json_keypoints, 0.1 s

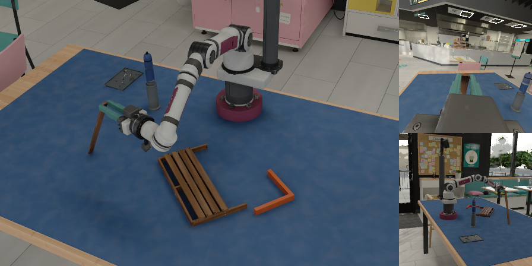R 479 -206 263, -27 -96 -1, -96 27 0, 18. Camera 1446 665 1130, -68 -40 -61, -46 88 -6
{"arm": {"points": [511.3, -90.8, 263.7, 497.8, -211.5, 262.7, 460.8, -201.3, 262.7]}}

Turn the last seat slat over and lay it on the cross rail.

{"arm": {"points": [522.0, -53.5, 269.1, 500.8, -167.3, 235.8, 481.6, -161.9, 235.7]}}
